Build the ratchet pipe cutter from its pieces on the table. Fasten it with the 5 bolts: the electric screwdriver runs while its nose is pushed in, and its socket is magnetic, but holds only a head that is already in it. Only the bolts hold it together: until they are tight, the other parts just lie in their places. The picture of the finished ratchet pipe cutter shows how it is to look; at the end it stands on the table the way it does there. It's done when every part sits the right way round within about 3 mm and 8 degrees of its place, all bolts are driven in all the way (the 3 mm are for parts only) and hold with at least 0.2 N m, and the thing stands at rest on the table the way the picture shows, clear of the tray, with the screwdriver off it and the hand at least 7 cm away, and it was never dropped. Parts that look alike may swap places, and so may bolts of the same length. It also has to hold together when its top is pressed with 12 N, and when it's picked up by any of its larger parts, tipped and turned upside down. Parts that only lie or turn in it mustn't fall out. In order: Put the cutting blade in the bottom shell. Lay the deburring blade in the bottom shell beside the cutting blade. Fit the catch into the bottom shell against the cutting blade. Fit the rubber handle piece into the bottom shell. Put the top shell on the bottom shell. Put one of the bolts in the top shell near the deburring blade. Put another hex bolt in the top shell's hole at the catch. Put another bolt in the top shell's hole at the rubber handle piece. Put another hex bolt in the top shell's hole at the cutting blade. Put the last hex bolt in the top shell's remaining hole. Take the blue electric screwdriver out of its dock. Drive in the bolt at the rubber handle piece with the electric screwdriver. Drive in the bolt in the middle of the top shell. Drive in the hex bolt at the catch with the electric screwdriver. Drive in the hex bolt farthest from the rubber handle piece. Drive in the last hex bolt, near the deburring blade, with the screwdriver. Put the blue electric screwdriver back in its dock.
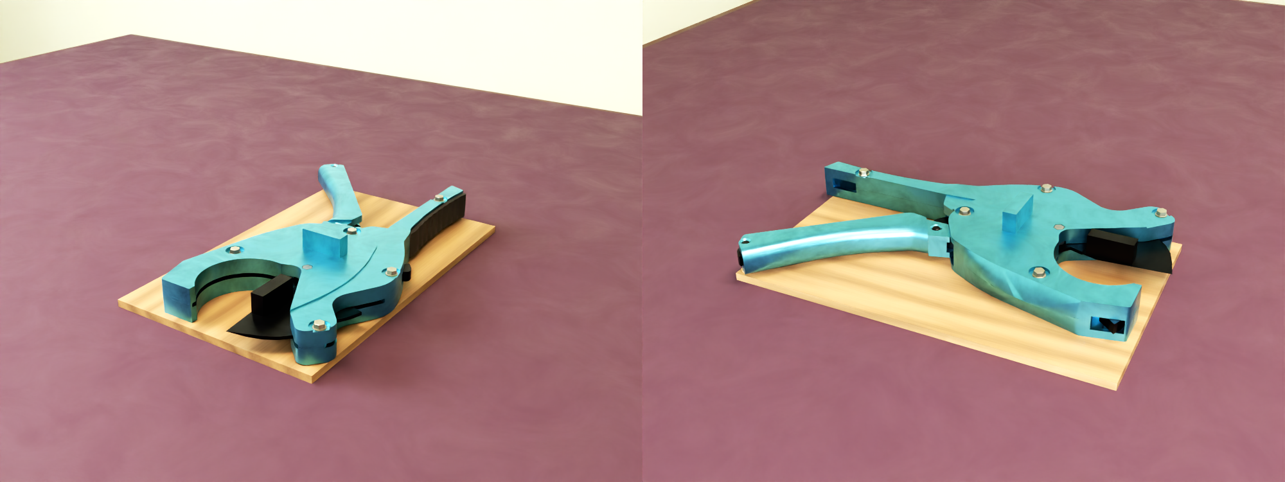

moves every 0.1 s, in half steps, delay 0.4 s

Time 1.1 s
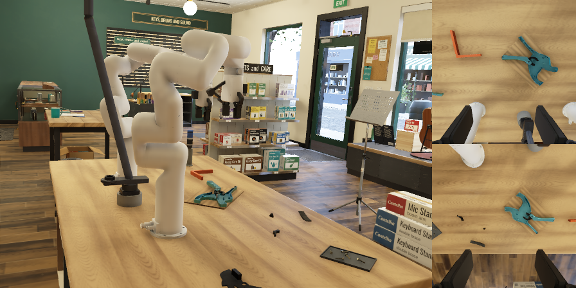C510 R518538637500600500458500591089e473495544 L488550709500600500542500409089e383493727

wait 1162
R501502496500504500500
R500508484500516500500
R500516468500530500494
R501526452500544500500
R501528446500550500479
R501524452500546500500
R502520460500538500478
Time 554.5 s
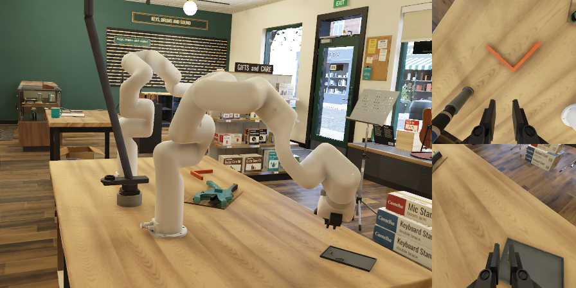C510 R598610544514571569597503478014e505508539 L473585781500600500467500406026e418498692

R500510500
R500500500
hold
hold
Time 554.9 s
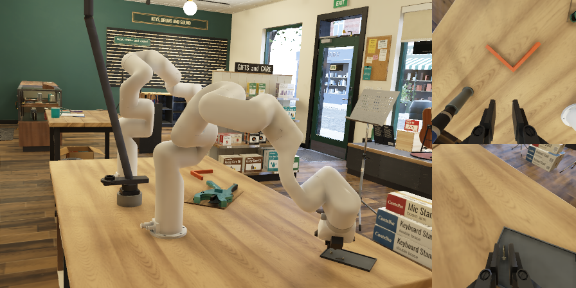C510 R599624541514571569598501479014e511517533 L473585781500600500467500406026e418498692

hold
hold
hold
hold
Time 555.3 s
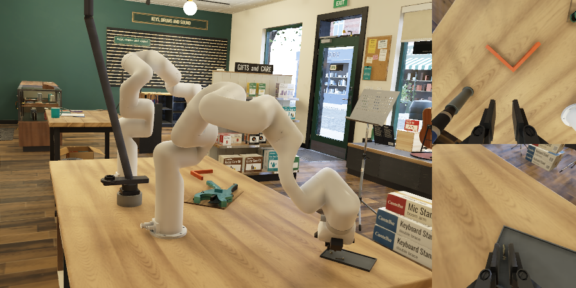C510 R599624541515571569598500479014e511517533 L473585781500600500467500406026e418498692

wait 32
R502502500498500498500
R502504502496498497500
R502504502
R502506500
R500506498
R500506500
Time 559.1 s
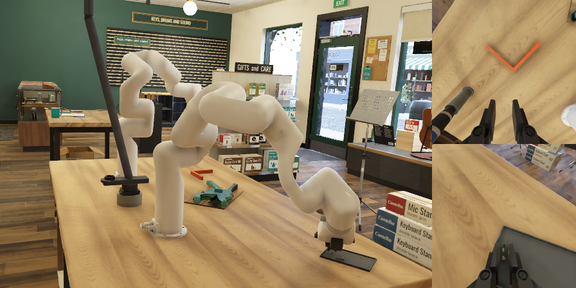C510 R599624541515571568598499479014e511517533 L473585781500600500467500406026e418498692

R500504500
R500506500
R500506500
R500506500
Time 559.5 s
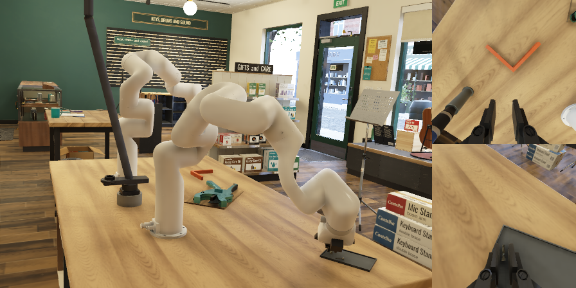C510 R599625542515572568598499480014e512517533 L473585781500600500467500406026e418498692

R500506500
R500506500
hold
hold
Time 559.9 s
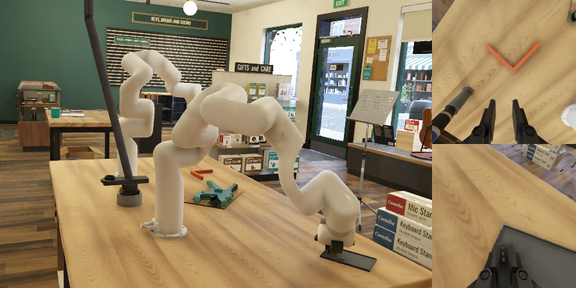C510 R599627542515572568598499479014e512518533 L473585781500600500467500406026e418498692

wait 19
R500506500500500500493
hold
hold
hold
R500506500
hold
hold
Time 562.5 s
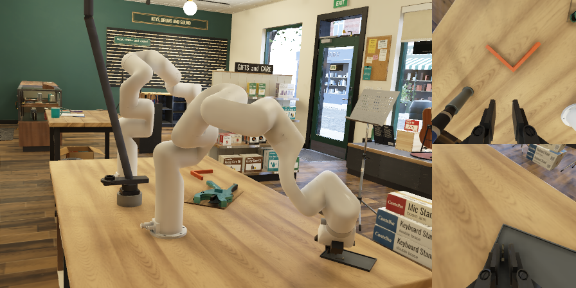C510 R599627542515572568598499480013e512518532 L473585781500600500467500406026e418498692

hold
hold
hold
hold
hold
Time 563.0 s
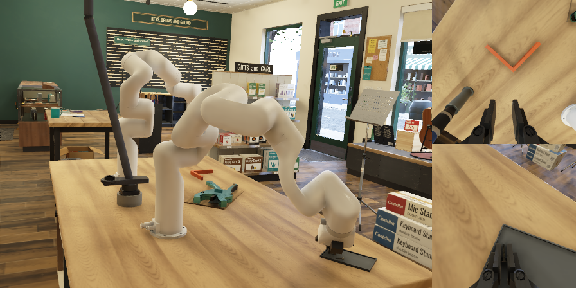C510 R599627542515572568598499480009e512518532 L473585781500600500467500406026e418498692

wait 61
R500496500
R500476500
R499450506497502504500
R492430515497504508500
R473438535498508518500
R452462552496516532500
R440486572494522542500
R436492580492524545500
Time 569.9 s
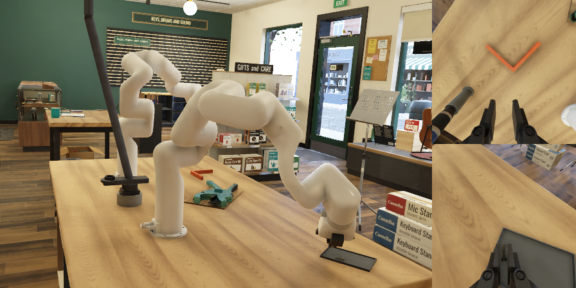C510 R599620542514573567598501478009e510515534 L473585781500600500467500406026e418498692

R432492581490524545500
R432494583488526545500
R432496583486526544500
R434496582484526542500
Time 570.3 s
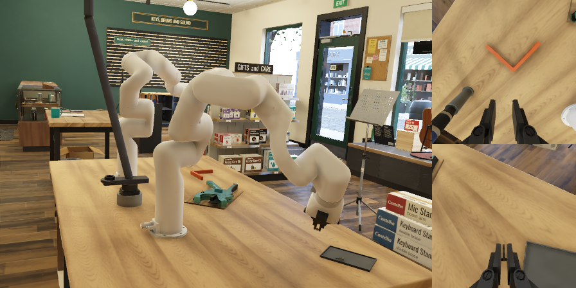C510 R587612557503578563589527463009e502503548 L473585781500600500467501406026e418498692

R437496578484526540500
R432496581482528542500
R432494579480528540500
R432492579479528537500
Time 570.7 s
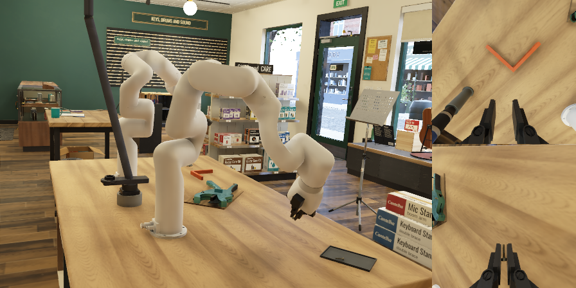C510 R572611575489583555567547443009e495497559 L473585781500600500467501406026e418498692

R432492579477528537500
R434494580475528535500
R432494583473528535500
R432494579473526535500
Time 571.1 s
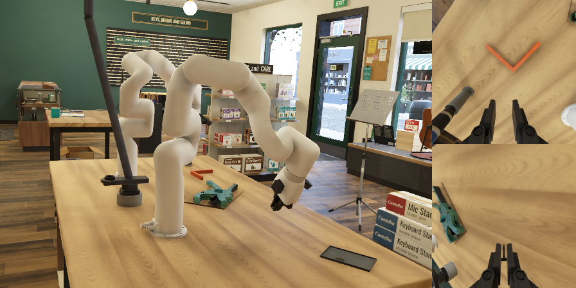C510 R559610590476584548541554426009e490494565 L473585781500600500467500406026e418498692

R433494578471528532500
R435496578470528530500
R432496581468528530500
R434494580466528530500
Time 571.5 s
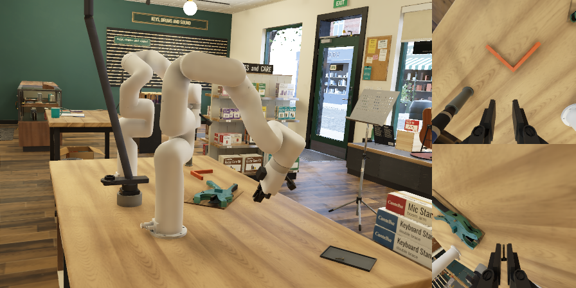C510 R542608611461584537506542410009e483492572 L473585781500600500467500406026e418498692

R441502575468524526500
R451524562473520520500
R462540543482516516500
R483544520491508507500e547514498
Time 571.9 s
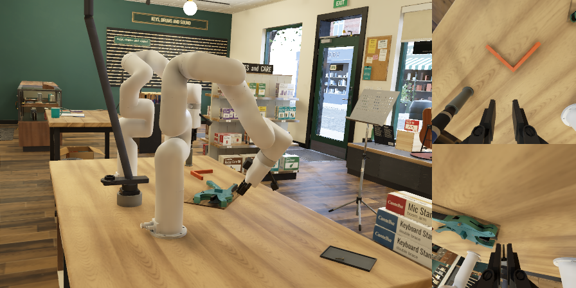C510 R530607626451583527482521404009e482492574 L473585781500600500467500406026e418498692

R495536507
R500518502
hold
hold
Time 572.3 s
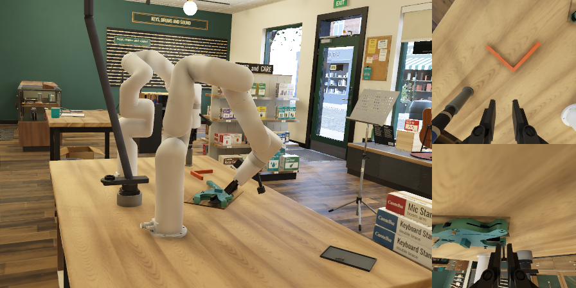C510 R520614637442579519468500405009e492495576 L473585781500600500467501406026e418498692

hold
hold
hold
hold
hold
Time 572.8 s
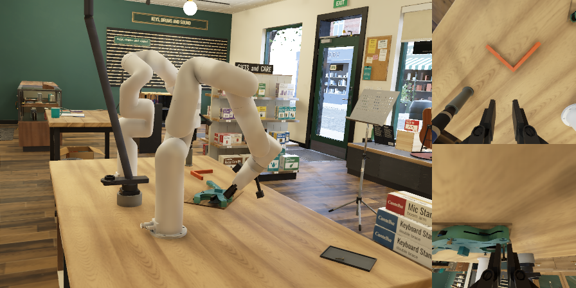C510 R520616638443580520468500405009e494496576 L473585781500600500467500406026e418498692

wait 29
R500502500498502502500
R502504502495502505500
R502504502
R502504500
R500504500
R500504500
R500504500
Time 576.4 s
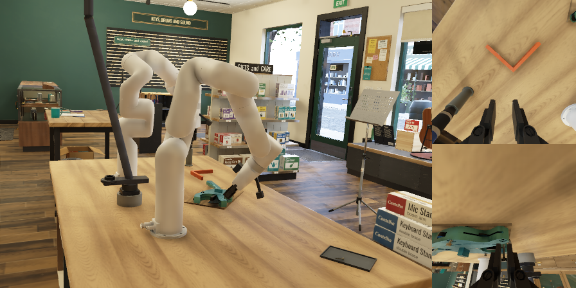C510 R520617638441579519467498406009e496497576 L473585781500600500467500406026e418498692

R500504500
R498506500
hold
R500504500
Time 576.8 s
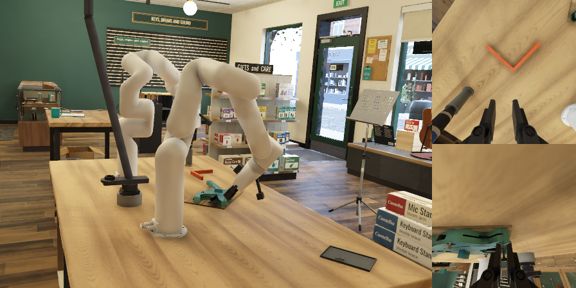C510 R520618638441579519467498406009e497497576 L473585781500600500467500406026e418498692

R502504500
R500506500
hold
R498504500
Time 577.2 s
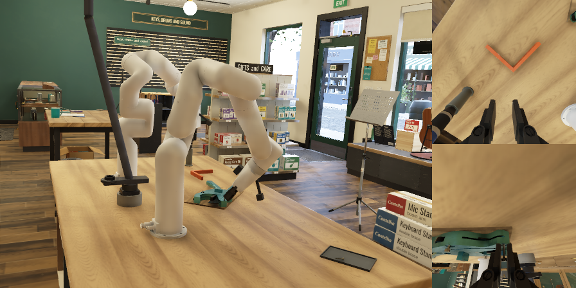C510 R520619638441579519467498406009e498497576 L473585781500600500467500406026e418498692

R500504500
R500504500
hold
hold
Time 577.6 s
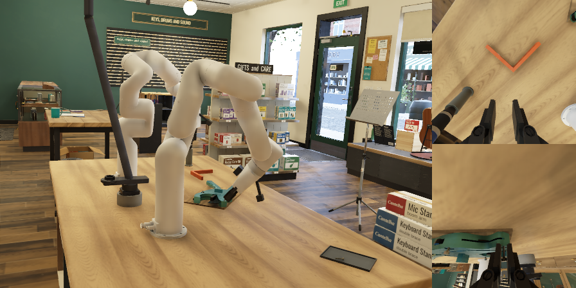C510 R520620638441579519467498406009e498498576 L473585781500600500467500406026e418498692

R500500500
hold
Re487496520
hold
R500498502500502500500
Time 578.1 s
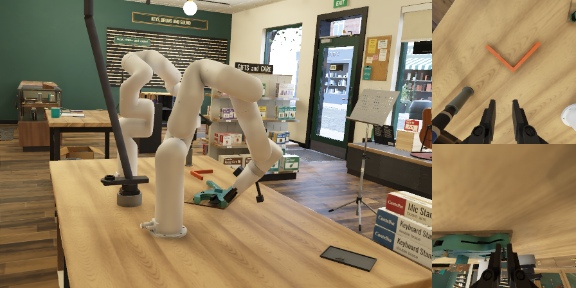C510 R520620638441579519467498406009e499498576 L473585781500600500467500406026e418498692

R500500498
R500500500
hold
hold
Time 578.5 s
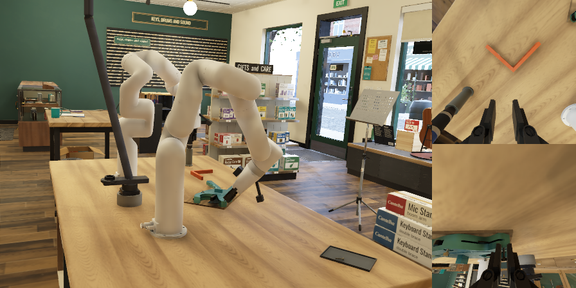C510 R520620638441579519466498406009e497497579 L473585781500600500467500406026e418498692

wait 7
R500502500
R500504500
R500504500
R500502500
R500502500
hold
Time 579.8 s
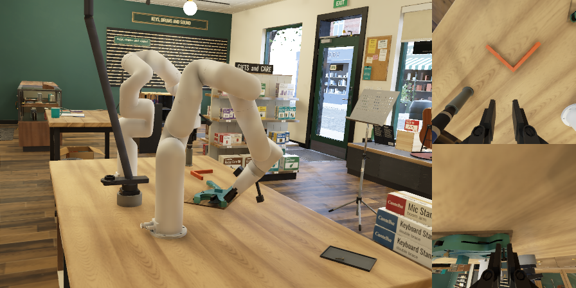C510 R520621638441578519466497406009e497498579 L473585781500600500467500406026e418498692

hold
hold
hold
hold
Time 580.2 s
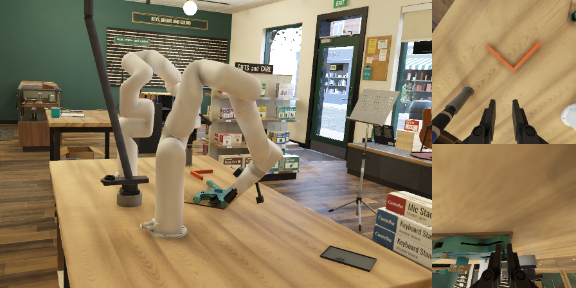C510 R520621638441578519466497406009e498498579 L473585781500600500467500406026e418498692

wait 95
R500500500500500500505
hold
hold
hold
R500498500
R500484500
R500464498
R510452487500498498500
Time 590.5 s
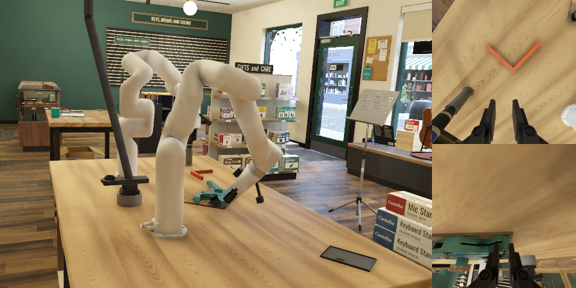C510 R520621638441578519466497406014e498498579 L473585781500600500467500406026e418498692

R522452471499498496500
R543466449497500492500
R558488429495500489500
R566500416496500487500
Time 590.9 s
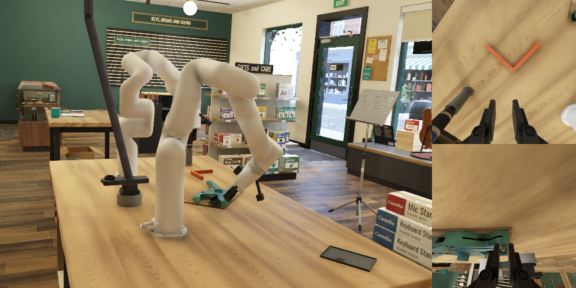C510 R520617638441579519466498406014e495496578 L473585781500600500467500406026e418498692

R566502416496498485500
R568502419496498485500
R570504419496498485500
R570504419496498485500
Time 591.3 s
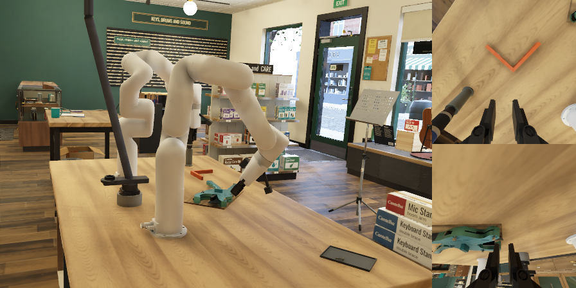C510 R528611627446582517466498406014e488494576 L473585781500600500467500406026e418498692

R565502422496498485500
R566502418494498485500
R566502416494498485500
R566502418496500485500
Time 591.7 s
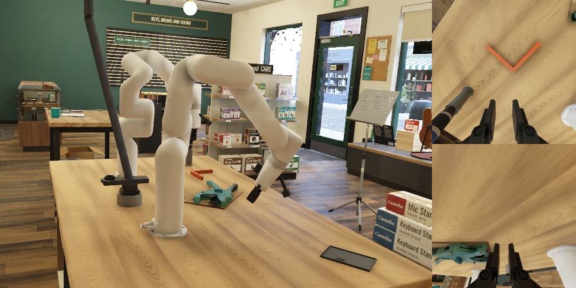C510 R545611607456589515467500406014e490494572 L473585781500600500467500406026e418498692

R566502420496500485500
R566502418494498485500
R564504416494498485500
R566502416496498485500
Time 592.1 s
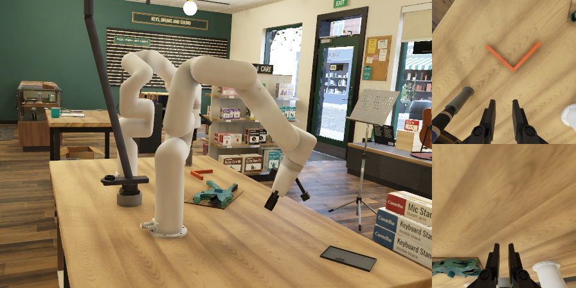C510 R558612591465593511469500405014e492495570 L473585781500600500467500406026e418498692

R568502417496498485500
R572502419494500485500
R570504421494500485500
R572506417496498485500
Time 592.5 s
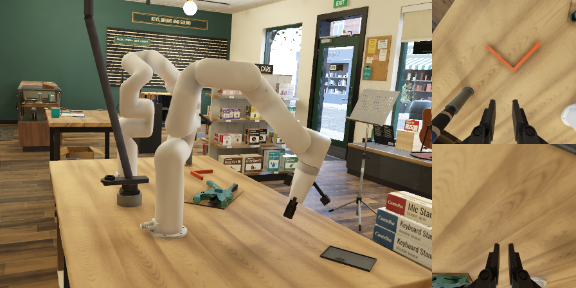C510 R574612571476597508469500405014e498497566 L473585781500600500467500406026e418498692

R570504415496498485500
R568504419496498485500
R565504424494498485500
R553522435496500487500
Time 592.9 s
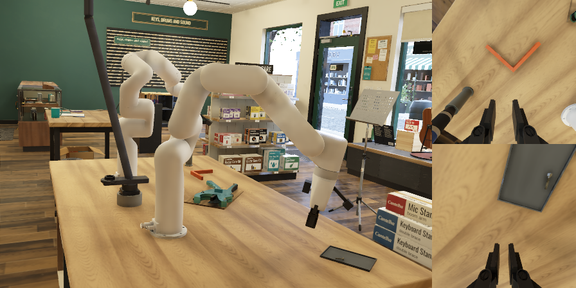C510 R587613556485599504470500405014e504500563 L473585781500600500467500406026e418498692

R539542453497500490500
R522552475
R510548489
R502530498
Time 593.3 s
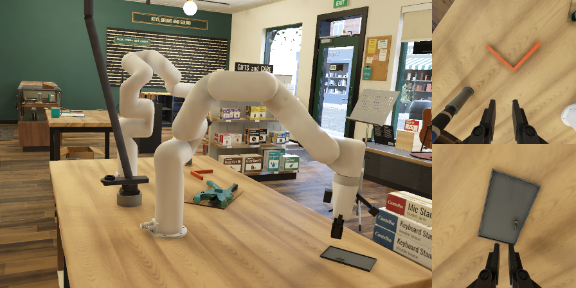C510 R604614536497600501472500404014e513508557 L473585781500600500467500406026e418498692

hold
R502498502
hold
hold
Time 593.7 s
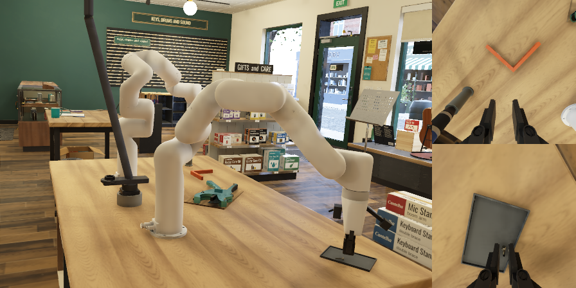C510 R608623531500600500472500404014e518512555 L473585781500600500467500406026e418498692

hold
hold
hold
hold
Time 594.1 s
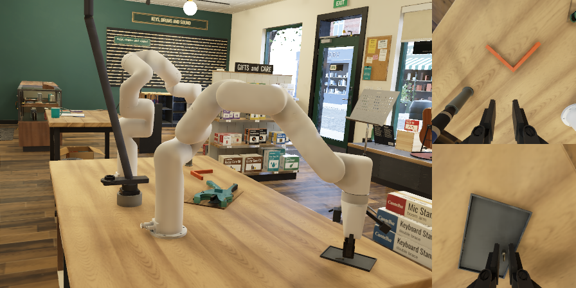C510 R608624531500600500472500404014e518512555 L473585781500600500467500406026e418498692

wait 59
R500502500
R498504502
R497506504500498502500
hold
R500504500
R500506498
R498506500
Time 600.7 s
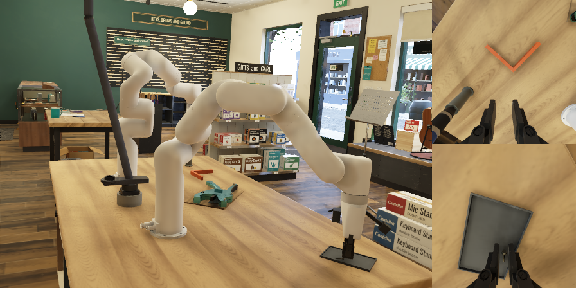C510 R607625531499600500472500404014e519513555 L473585781500600500467500406026e418498692

R500504500
R500504500
R500506500
R500506500
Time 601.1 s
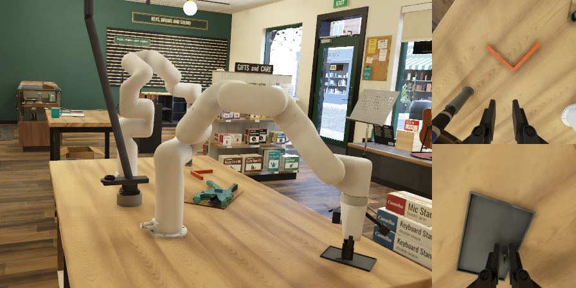C510 R607626531499600500473500404014e519513555 L473585781500600500467500406026e418498692

R500504500
R500504500
R500504500
R500506500
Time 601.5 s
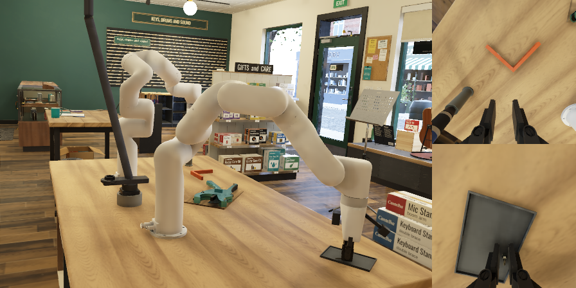C510 R607627531499600500473500404014e519514554 L473585781500600500467500406026e418498692

hold
hold
hold
hold
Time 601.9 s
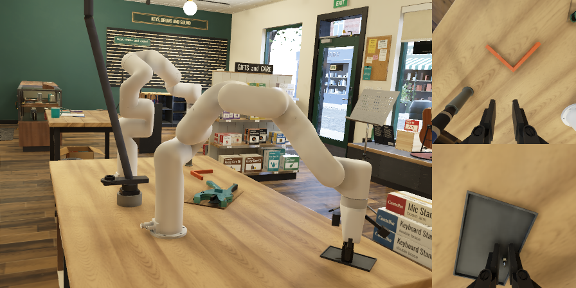C510 R607628531499600500473500404014e520514554 L473585781500600500467500406026e418498692

Re503500510
hold
hold
hold
hold
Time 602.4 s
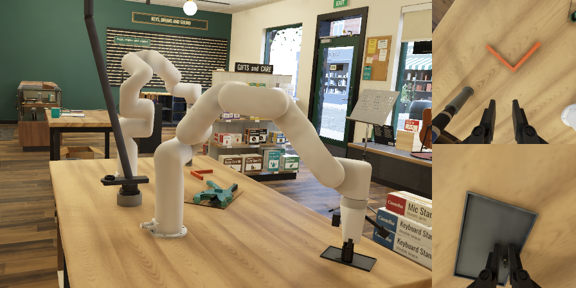C510 R607628531499600500472500404014e520514554 L473585781500600500467500406026e418498692

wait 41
R500502500500500500493
hold
hold
hold
hold
hold
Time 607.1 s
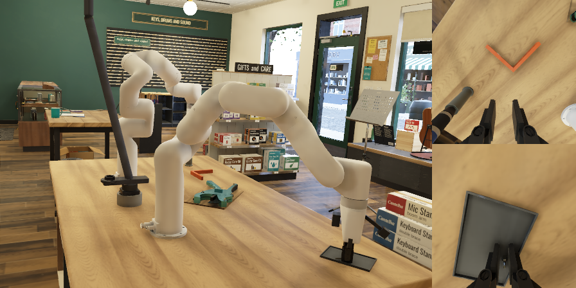C510 R607628531499600500473500404014e520514556 L473585781500600500467500406026e418498692

hold
hold
hold
hold
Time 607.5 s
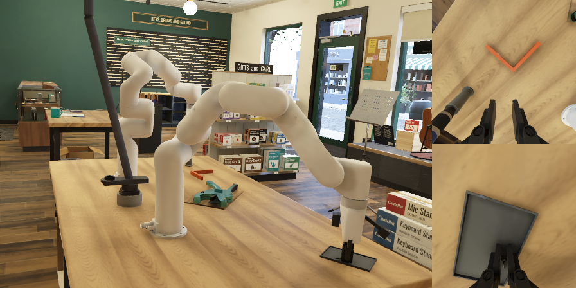C510 R607628531499600500472499404008e520514556 L473585781500600500467500406026e418498692

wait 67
R500500502
R500488502
R500468502
R503440506
R500422512499500496500
R495426540497500492500
R490442569496500487500
R485460595494500483500
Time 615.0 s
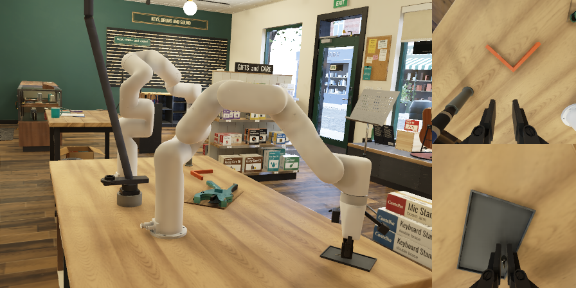C510 R607624532499600500472500404008e519513556 L473585781500600500467500406026e418498692

R481466590493502481500
R478470588493502481500
R479474596493500479500
R477476594493500479500
